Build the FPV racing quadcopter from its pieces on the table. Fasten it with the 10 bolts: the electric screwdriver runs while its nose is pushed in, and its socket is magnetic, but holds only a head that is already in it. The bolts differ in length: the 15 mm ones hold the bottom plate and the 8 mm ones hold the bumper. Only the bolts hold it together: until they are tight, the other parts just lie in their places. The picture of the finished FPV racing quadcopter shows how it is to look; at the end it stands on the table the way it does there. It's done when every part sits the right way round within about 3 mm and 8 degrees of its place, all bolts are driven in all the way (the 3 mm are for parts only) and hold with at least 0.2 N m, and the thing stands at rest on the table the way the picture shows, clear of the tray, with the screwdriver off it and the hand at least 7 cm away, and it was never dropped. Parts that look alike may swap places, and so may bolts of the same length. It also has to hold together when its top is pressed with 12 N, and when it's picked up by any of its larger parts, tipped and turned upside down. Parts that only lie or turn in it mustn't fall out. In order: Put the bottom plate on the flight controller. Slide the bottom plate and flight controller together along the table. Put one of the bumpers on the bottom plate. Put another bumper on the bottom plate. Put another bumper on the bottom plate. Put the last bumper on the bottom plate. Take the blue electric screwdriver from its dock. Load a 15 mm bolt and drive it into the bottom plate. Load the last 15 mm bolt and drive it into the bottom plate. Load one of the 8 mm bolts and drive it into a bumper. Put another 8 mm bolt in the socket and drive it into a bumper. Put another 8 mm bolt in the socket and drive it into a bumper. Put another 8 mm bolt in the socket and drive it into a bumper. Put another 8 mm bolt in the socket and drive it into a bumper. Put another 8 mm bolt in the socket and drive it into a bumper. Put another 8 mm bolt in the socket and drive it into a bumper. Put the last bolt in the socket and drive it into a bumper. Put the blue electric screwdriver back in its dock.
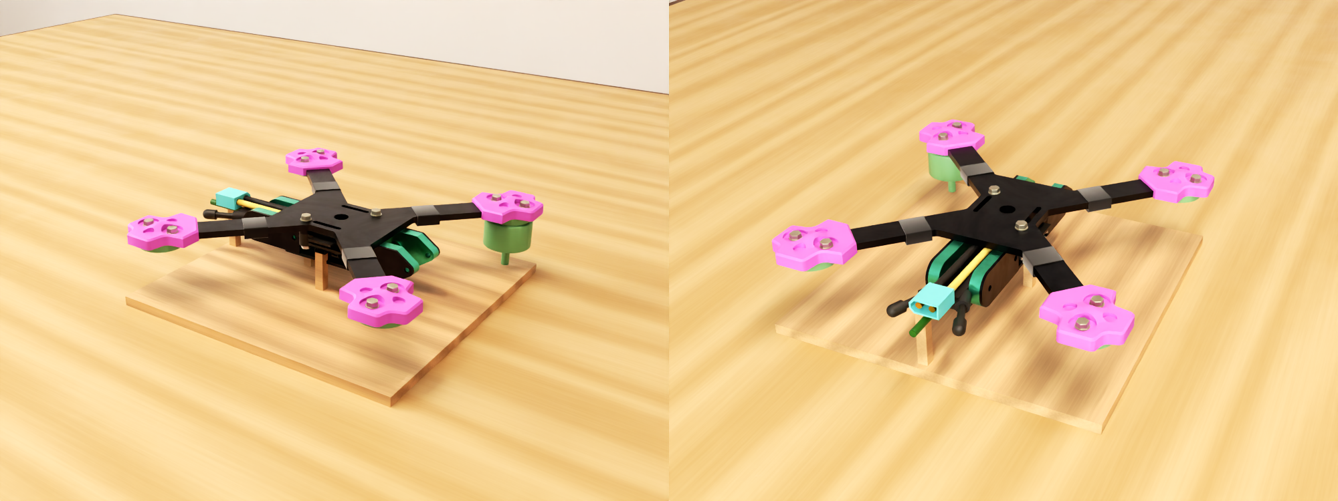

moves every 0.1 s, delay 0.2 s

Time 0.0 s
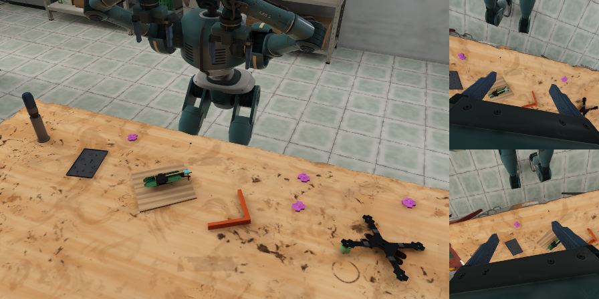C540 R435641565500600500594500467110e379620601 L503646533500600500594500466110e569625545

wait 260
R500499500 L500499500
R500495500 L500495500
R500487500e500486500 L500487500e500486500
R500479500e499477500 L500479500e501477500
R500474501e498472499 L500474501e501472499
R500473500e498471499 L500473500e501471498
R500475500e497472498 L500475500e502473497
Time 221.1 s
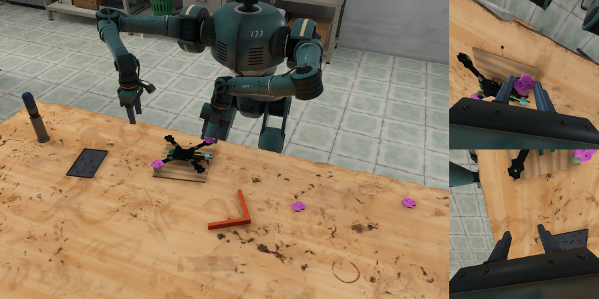C540 R417700535500600501485501401055e387636603 L484717522472594480595524481041e559640495

L498501498503500496500e495495501
L499501499505500493500
L499502499506500491500
L499503499507500490500
L499503499507500489500
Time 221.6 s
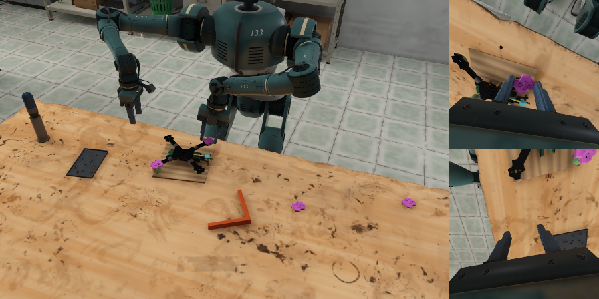C540 R417700535500600501485501401055e387635603 L483717521483598488597515483041e556639496

L499503499507500490500
L499503499506499492500
L500502499504499495500
L500501499501500498500
L500501499
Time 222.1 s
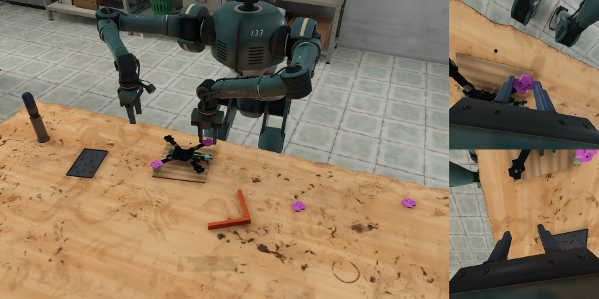C540 R417700535500600501485501401055e387635603 L483718522499600501599501484041e551641497

hold
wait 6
L500501499500500500514
L500501499500500500513
hold
L500500501
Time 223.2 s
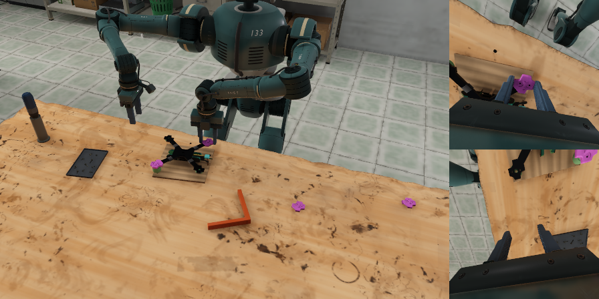C540 R417700535500600501485501401055e387635603 L483718521500600500599501484047e551641497

hold
L500493500
L500483500
L500478500
L499478500
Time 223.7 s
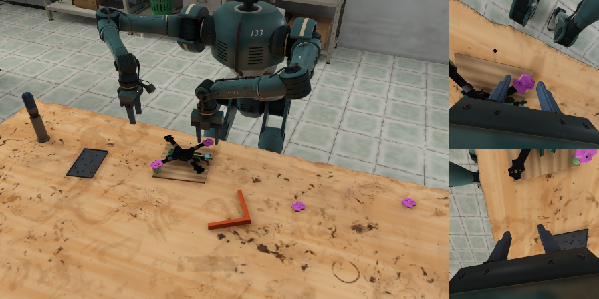C540 R417700535500600501485501401055e387635603 L483717521500600500599501484054e551641497

L499485500
L500494500
hold
hold
hold
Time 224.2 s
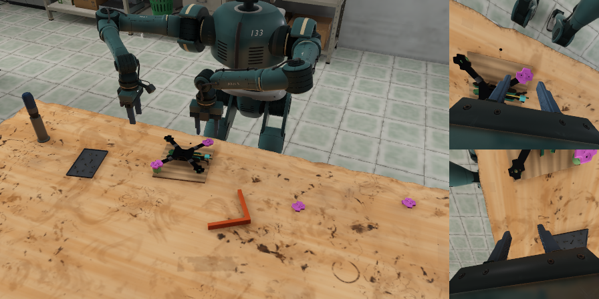C540 R417700535500600501485501401055e387635603 L483708521499600500599501484054e552636497

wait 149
L505500495
L512500488500500500505
L523500480
L531500473500501500503e536496495
L535499470500502500500
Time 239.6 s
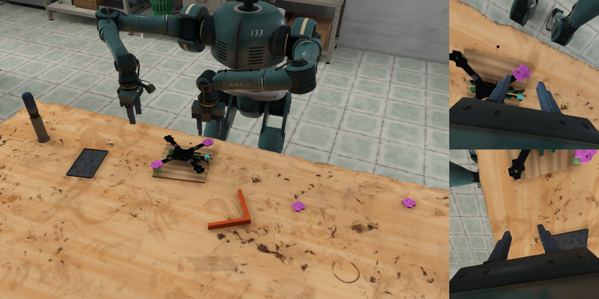C540 R417700535500600501485501401055e387635603 L487708518499600500599501484058e559636496

L534498470500502500500
L535499469
L535499469500501499500
L536500467500502499500e536498504
L536501466499502499503
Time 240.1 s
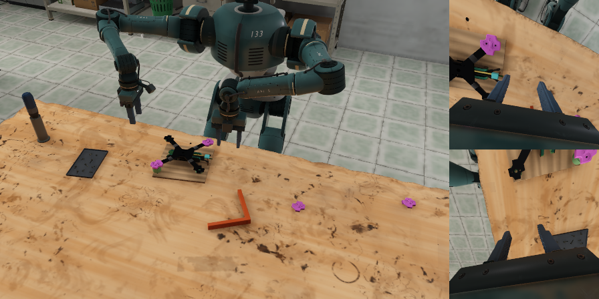C540 R417700535500600501485501401055e387636603 L504708503499600500598501481057e577636495

L535502466
L536501466500501500504
L536499468500502500500
L536499469e525500510
L535500470500501500500
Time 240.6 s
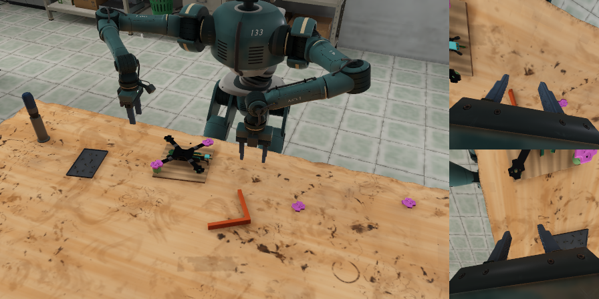C540 R417700535500600501485501401055e387635603 L526708482499600500598501478062e600637500

L535501468500501500503
L535504468499502500500
L535508469e512503506
Re500497500 L532515472500501499500
L528521475500501499500
